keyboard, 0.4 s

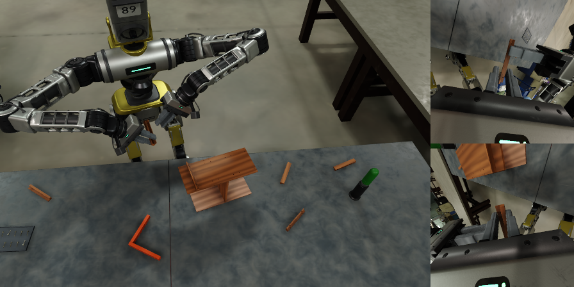R -210 826 670, 64 72 27, -66 70 -27, 17. L -176 799 726, -65 71 -27, -65 -71 -27, 16. Base. Camera 1880, 2 78 62, 100 -3 0

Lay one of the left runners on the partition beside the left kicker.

R> d9 f1 w4 x17
